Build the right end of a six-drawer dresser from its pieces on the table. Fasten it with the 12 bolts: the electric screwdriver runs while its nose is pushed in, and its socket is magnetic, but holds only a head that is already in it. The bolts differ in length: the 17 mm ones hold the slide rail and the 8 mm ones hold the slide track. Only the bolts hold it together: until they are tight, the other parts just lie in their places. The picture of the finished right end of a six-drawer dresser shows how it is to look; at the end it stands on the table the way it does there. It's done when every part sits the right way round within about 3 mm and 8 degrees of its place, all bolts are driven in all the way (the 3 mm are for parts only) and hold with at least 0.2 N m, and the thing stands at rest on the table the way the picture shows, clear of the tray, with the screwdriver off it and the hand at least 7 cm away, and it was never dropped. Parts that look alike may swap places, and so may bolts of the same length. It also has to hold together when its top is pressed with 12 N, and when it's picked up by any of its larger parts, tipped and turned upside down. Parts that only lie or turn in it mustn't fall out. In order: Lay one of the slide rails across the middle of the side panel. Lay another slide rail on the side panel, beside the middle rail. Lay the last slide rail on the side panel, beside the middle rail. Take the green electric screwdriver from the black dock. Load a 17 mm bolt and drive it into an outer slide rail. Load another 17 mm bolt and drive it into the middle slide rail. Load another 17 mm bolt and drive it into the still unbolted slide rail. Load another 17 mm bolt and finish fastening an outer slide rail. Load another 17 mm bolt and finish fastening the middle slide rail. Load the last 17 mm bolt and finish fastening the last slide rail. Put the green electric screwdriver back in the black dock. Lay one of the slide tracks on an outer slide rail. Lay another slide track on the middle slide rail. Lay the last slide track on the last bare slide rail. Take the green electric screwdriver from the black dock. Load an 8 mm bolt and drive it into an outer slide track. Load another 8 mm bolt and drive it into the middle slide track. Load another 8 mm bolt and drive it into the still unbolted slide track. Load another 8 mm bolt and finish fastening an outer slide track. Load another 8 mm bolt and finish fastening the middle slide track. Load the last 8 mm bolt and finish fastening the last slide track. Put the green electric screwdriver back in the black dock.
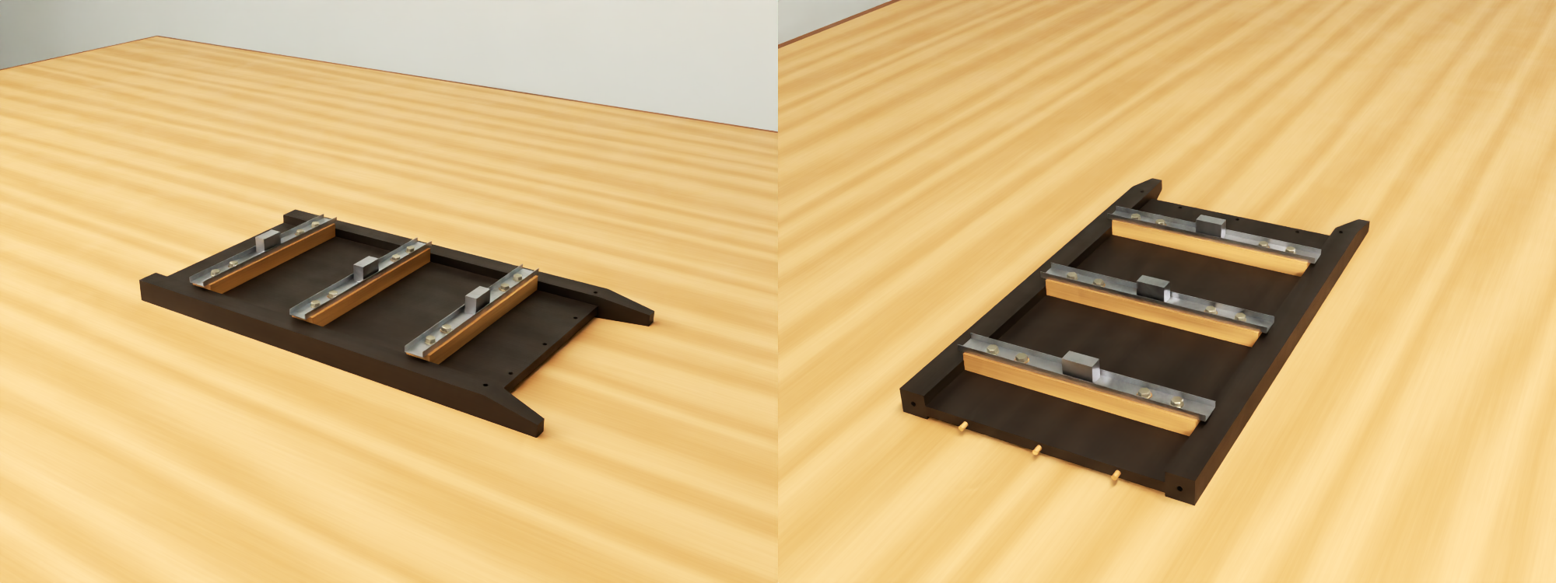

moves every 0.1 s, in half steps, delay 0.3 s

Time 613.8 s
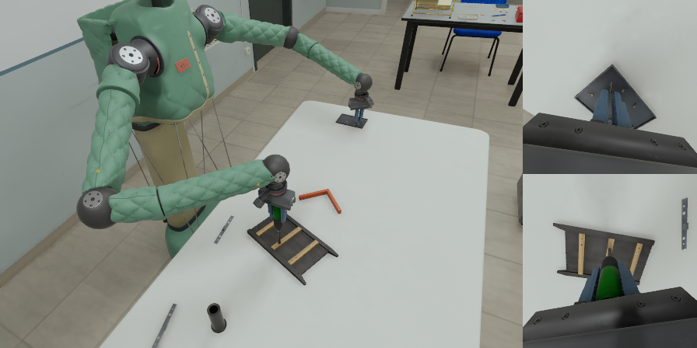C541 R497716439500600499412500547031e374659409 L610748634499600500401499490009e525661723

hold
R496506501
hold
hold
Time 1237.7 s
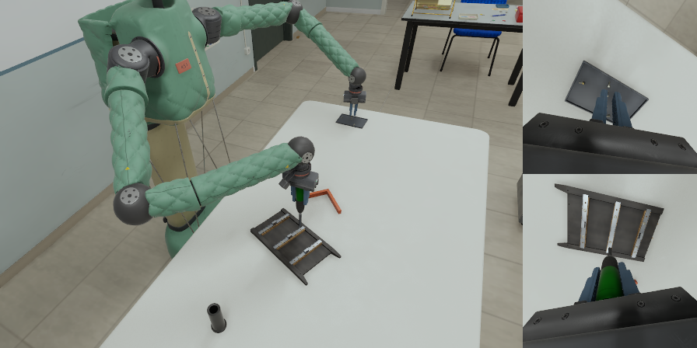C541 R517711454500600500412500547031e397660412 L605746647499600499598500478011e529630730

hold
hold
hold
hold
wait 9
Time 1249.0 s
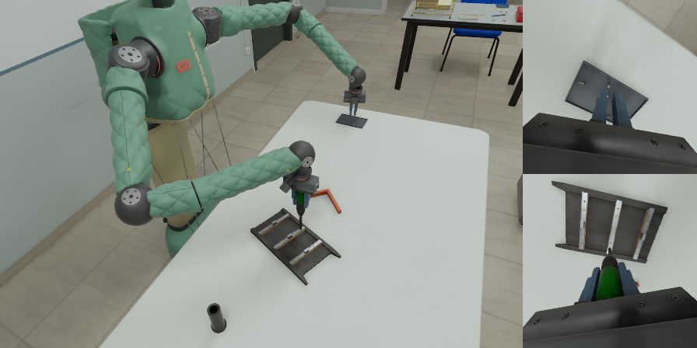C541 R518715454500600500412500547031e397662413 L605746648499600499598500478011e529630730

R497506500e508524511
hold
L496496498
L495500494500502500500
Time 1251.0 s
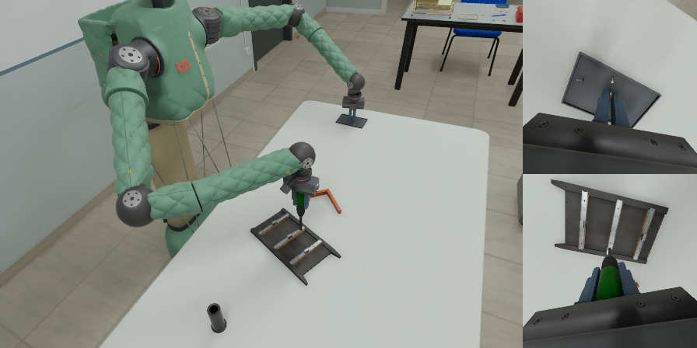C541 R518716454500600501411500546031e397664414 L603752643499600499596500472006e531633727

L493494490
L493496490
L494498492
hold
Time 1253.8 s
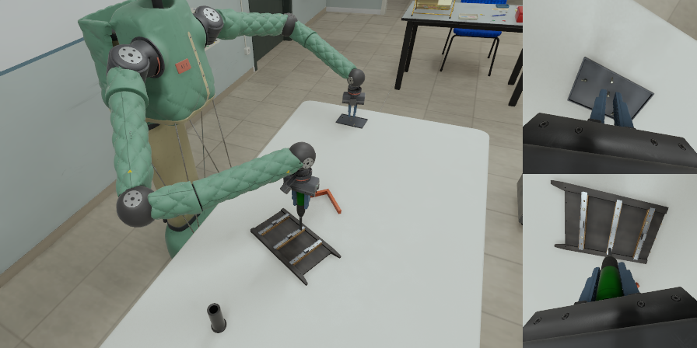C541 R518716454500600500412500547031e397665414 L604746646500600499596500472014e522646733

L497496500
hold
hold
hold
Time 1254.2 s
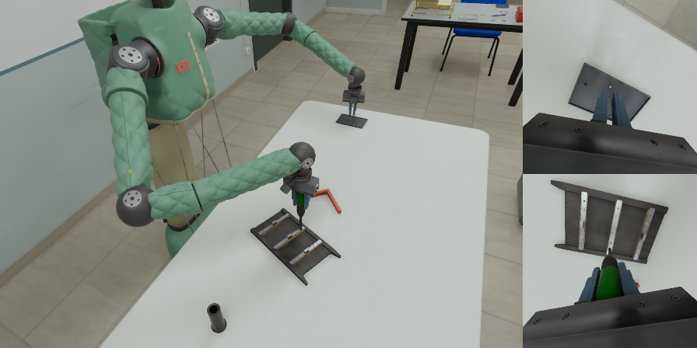C541 R518716454500600500412500547031e397665414 L604745648500600499596500472009e522646734

hold
hold
hold
hold
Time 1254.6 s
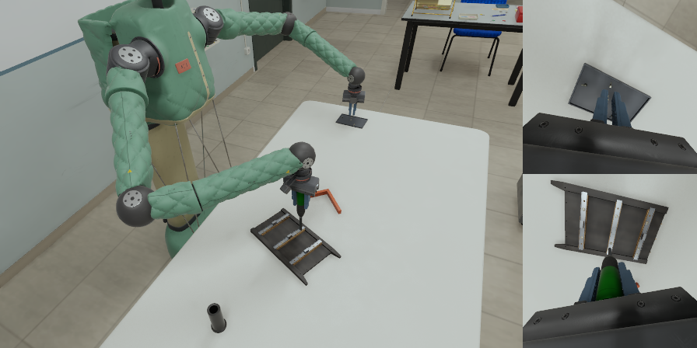C541 R518716454500600500412500547031e397665414 L604745648500600499596500472009e521646734

hold
hold
hold
hold
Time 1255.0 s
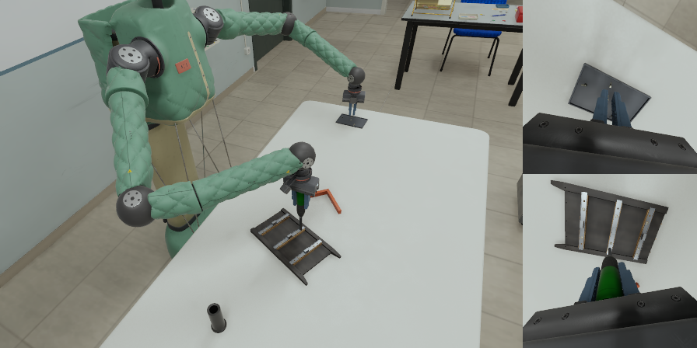C541 R518716454500600500412500547031e397665414 L604745648500600499596500472009e521646734

hold
hold
hold
hold
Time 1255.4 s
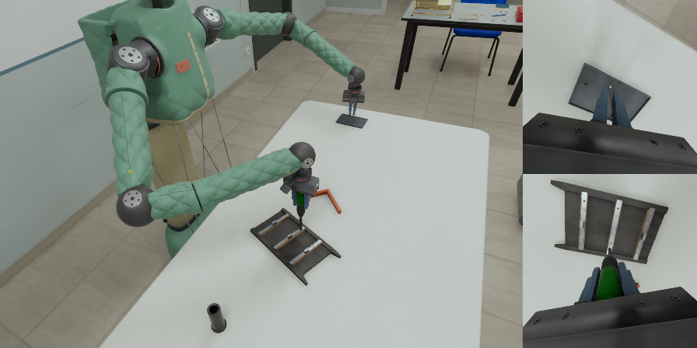C541 R518716454500600500412500547031e397665414 L604745648500600499596500472009e522646734

hold
hold
hold
hold
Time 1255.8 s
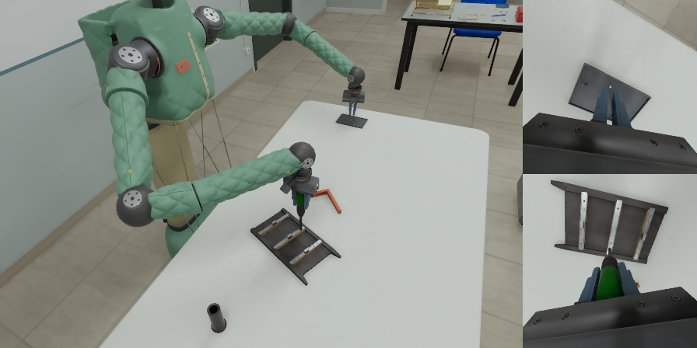C541 R518716454500600500412500547031e397665414 L604745648500600499596500472009e522646734

hold
hold
hold
hold
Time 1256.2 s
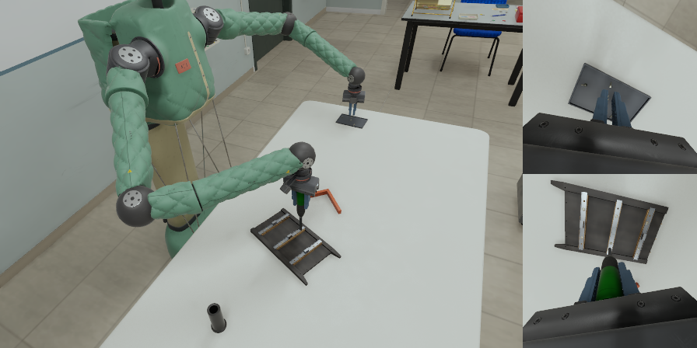C541 R518716454500600500412500547031e397665414 L604745648500600499596500472009e521646734

hold
hold
hold
hold
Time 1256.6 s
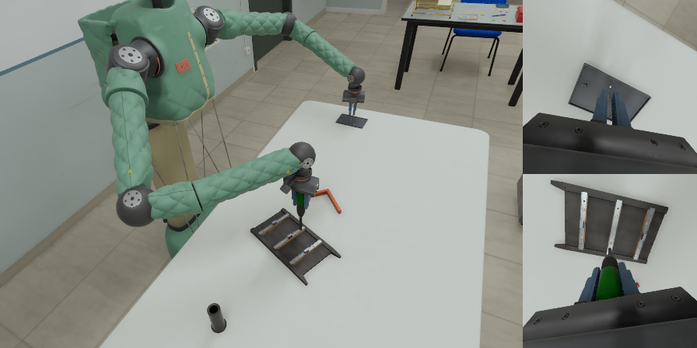C541 R518716454500600500412500547031e397665414 L604745648500600499596500472009e521646734

hold
hold
L498500497
L495508494
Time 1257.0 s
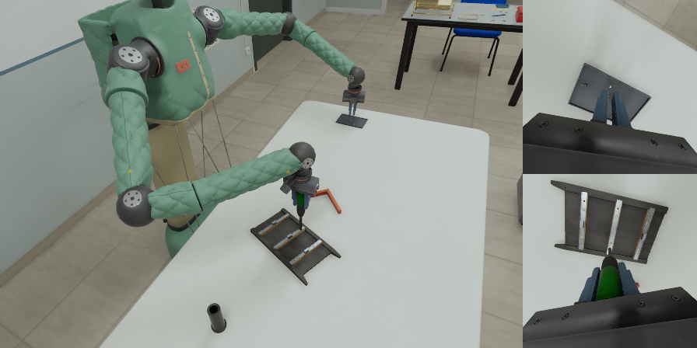C541 R518716454500600500412500547031e397665414 L604745648500600499596500472009e521646734

L493514490502498499500
L494516489
L496514491
L496512495
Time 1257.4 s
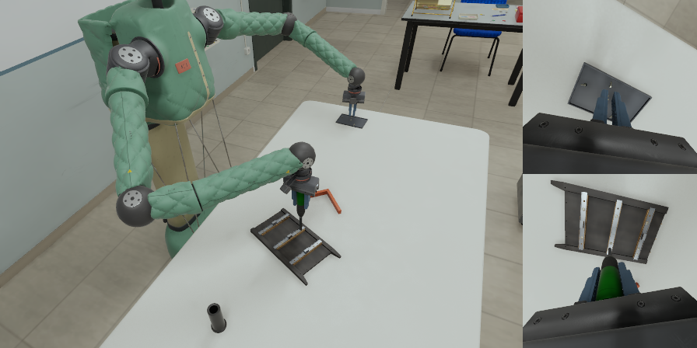C541 R518716454500600500412500547031e397665414 L604746647500600499596500472009e522646734

L497508500
L498506501
L497504500
L497502500
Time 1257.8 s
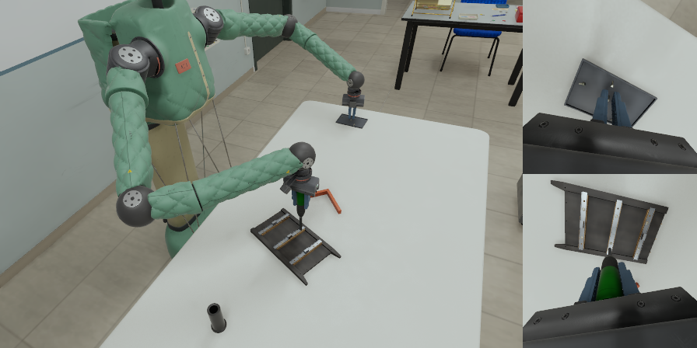C541 R518716454500600500412500547031e397665414 L603750646500600500596500473009e522648732

L497498500
hold
hold
Le493538490
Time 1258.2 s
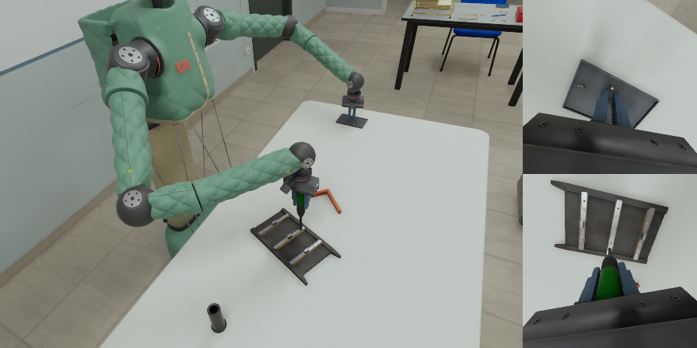C541 R518716454500600500412500547031e397665414 L603752646500600500596500473009e522649732

hold
hold
hold
hold
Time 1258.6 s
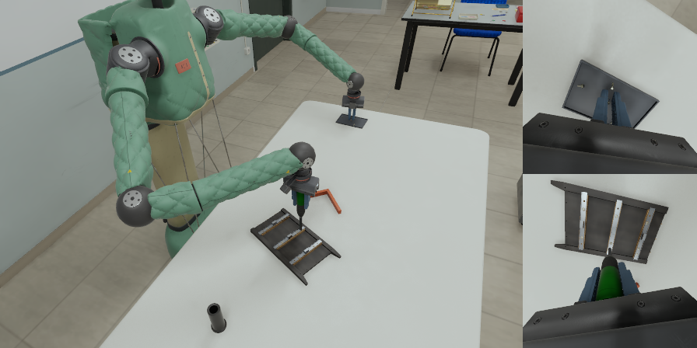C541 R518716454500600500412500547031e397665414 L603751646500600500596500473009e522651732

hold
hold
hold
hold
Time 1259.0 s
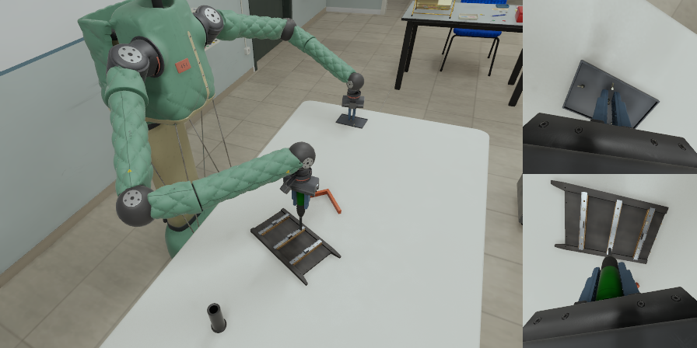C541 R518716454500600500412500547031e397664414 L603752646500600500596500473009e521653732

hold
hold
hold
hold
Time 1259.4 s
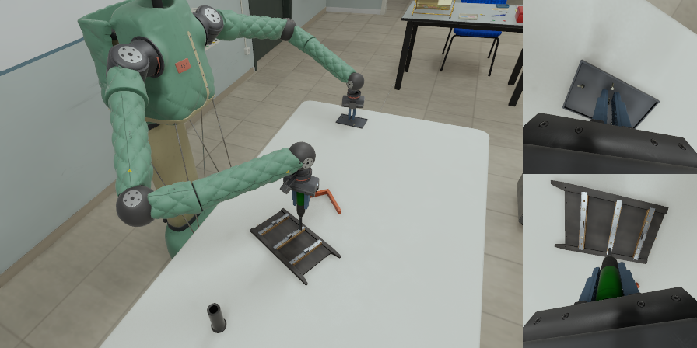C541 R518716454500600500412500547031e397664414 L603752646500600500596500473009e521653732

hold
hold
hold
hold
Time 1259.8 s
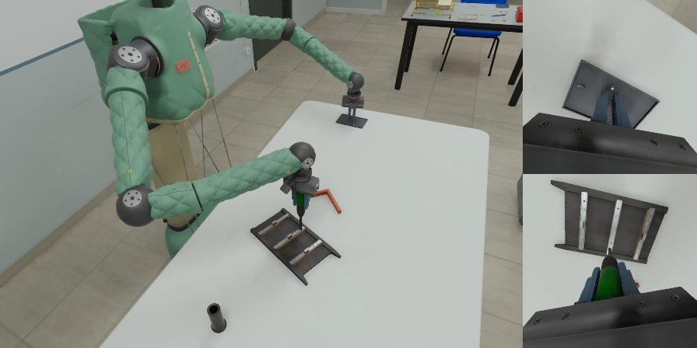C541 R518716454500600500412500547031e397664414 L603752646500600500596500473009e521653732

hold
hold
hold
hold
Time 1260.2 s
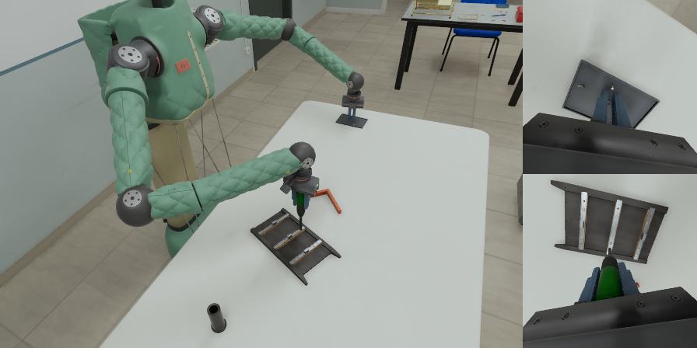C541 R518716454500600500412500547031e397664414 L603752646500600500596500473009e521653732

hold
hold
hold
hold
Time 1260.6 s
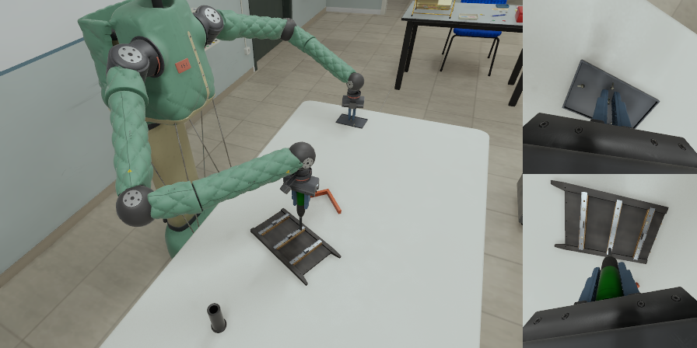C541 R518716454500600500412500547031e397664414 L603752646500600500596500473009e521653732

hold
hold
hold
hold
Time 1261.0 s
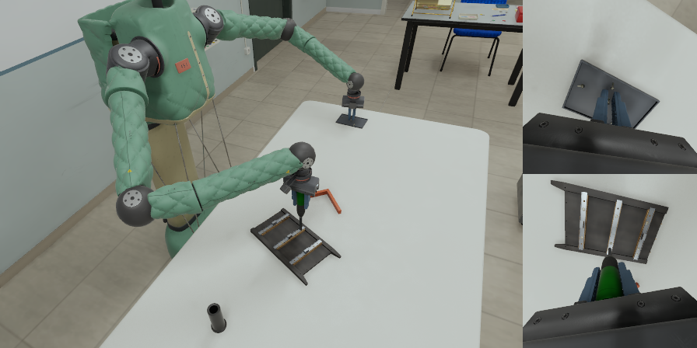C541 R518716454500600500412500547031e397664414 L603752646500600500596500473009e521653732

hold
hold
hold
hold
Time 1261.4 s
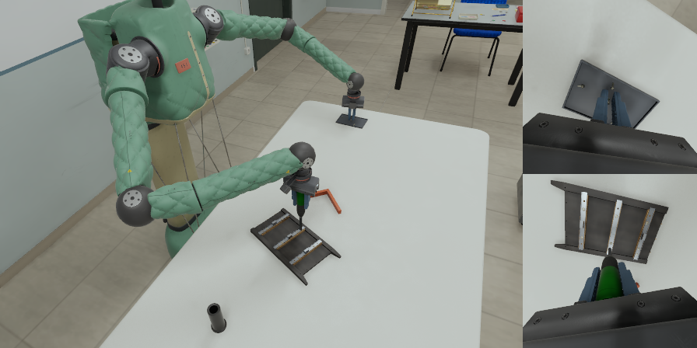C541 R518716454500600500412500547031e397664414 L603752646500600500596500473009e521653732

hold
hold
hold
hold
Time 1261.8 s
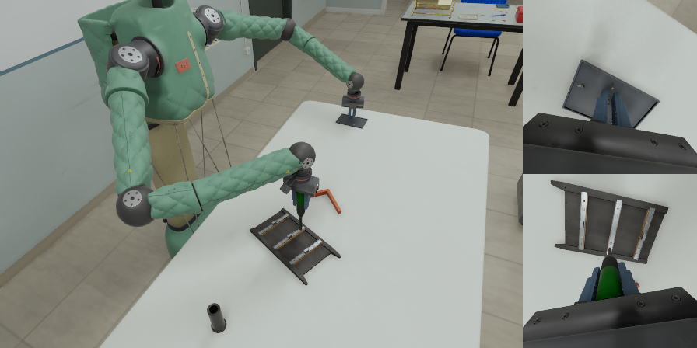C541 R518716454500600500412500547031e397664414 L603752646500600500596500473009e521653732

hold
hold
hold
hold
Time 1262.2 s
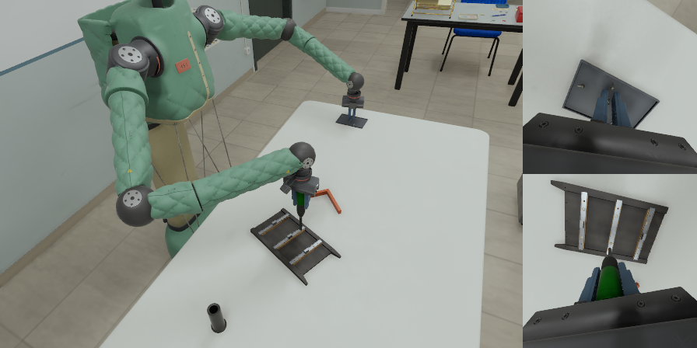C541 R518716454500600500412500547031e397664414 L603752646500600500596500473009e521653732

hold
hold
hold
hold
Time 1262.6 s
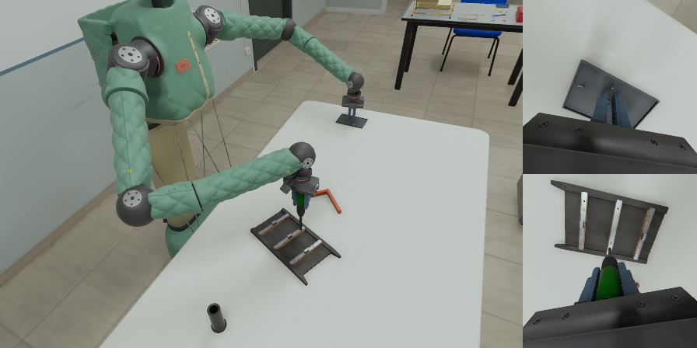C541 R518716454500600500412500547031e397664414 L603752646500600500596500473009e521653732

hold
hold
hold
hold
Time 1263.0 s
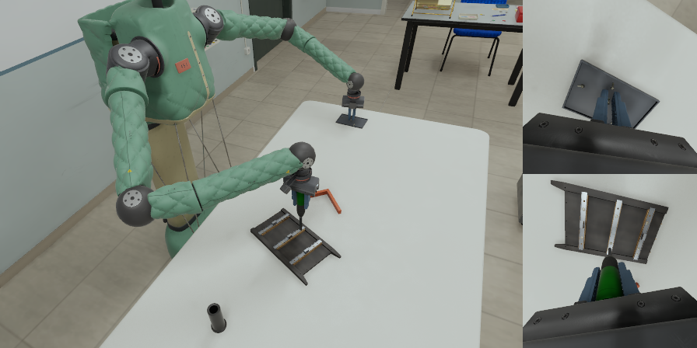C541 R518716454500600500412500547031e397664414 L603752646500600500596500473009e521653732

hold
hold
hold
hold
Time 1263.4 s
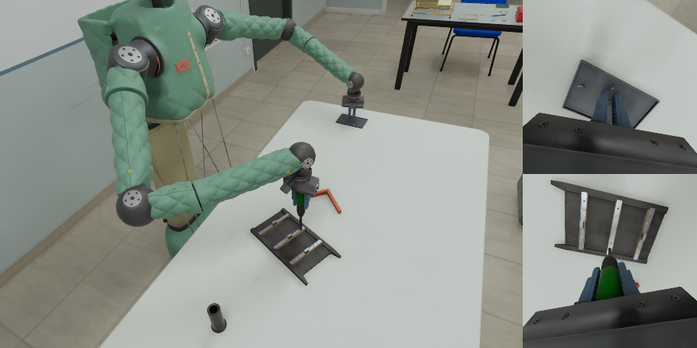C541 R518716454500600500412500547031e397664414 L603752646500600500596500473009e521653732

hold
hold
hold
hold
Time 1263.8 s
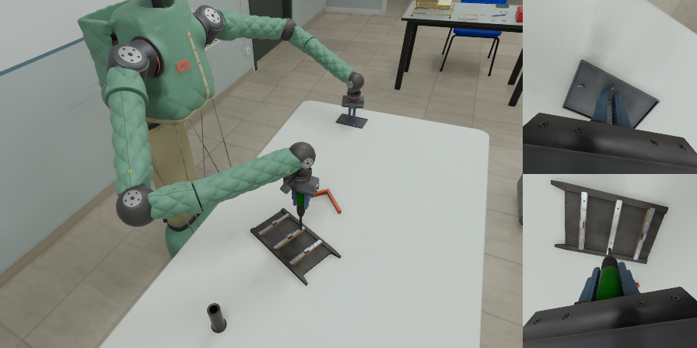C541 R518716454500600500412500547031e397664414 L603752646500600500596500473009e521653732

hold
hold
hold
hold
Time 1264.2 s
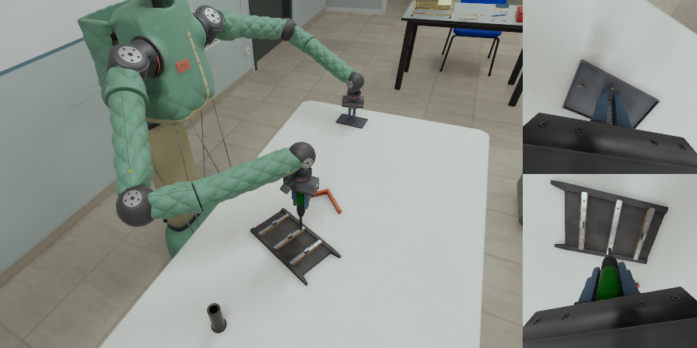C541 R518716454500600500412500547031e397664414 L603752646500600500596500473009e521653732

hold
hold
hold
hold
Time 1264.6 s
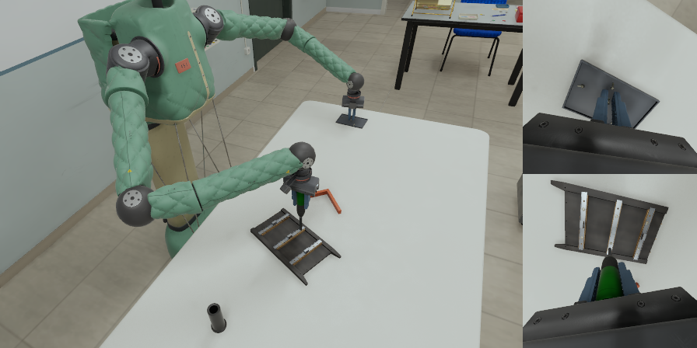C541 R518716454500600500412500547031e397664414 L603752646500600500596500473009e521653732

hold
hold
hold
hold
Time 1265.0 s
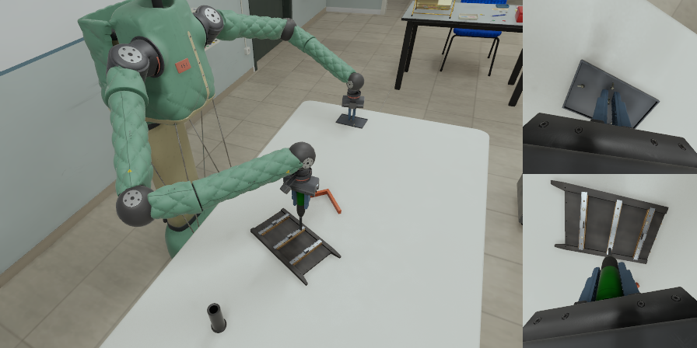C541 R518716454500600500412500547031e397664414 L603752646500600500596500473009e521653732

hold
hold
hold
hold
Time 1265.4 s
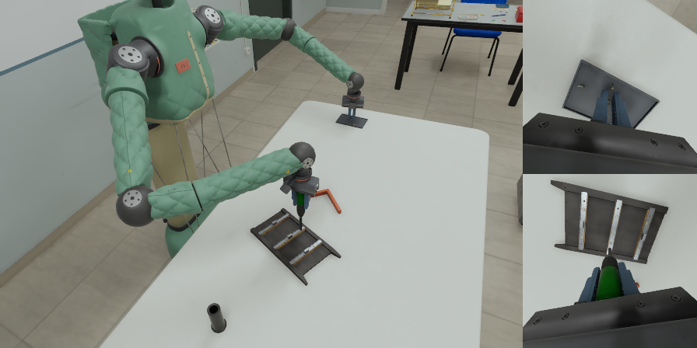C541 R518716454500600500412500547031e397664414 L603752646500600500596500473009e521653732

L497496500500500500491
hold
hold
hold
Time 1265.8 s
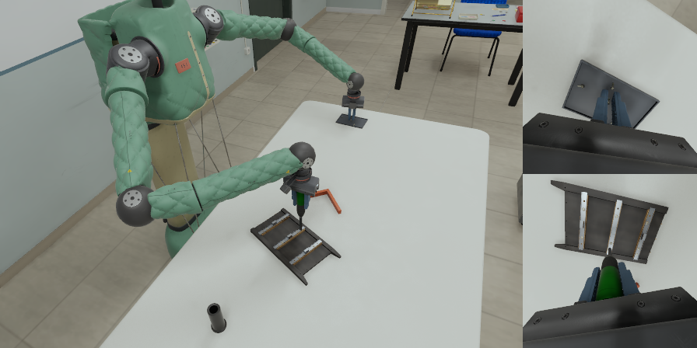C541 R518716454500600500412500547031e397664414 L603752646500600500596500473009e521653732

R497506500 L497494500
R497498500 L497482500
R494492499500500497500 L496468498
R489494496505500494500 L494454495
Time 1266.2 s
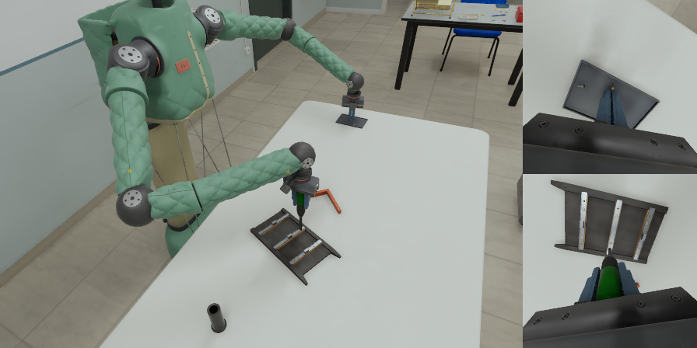C541 R518716454500600500412500547031e397664414 L603752646500600500596500473002e521653732

R483500490509500488500 L490446487500502503500
R476500485513500483500 L479452465496504508500
R471500481515500479500 L468466439491508514500
R470502480516500481500 L455484416487510517500
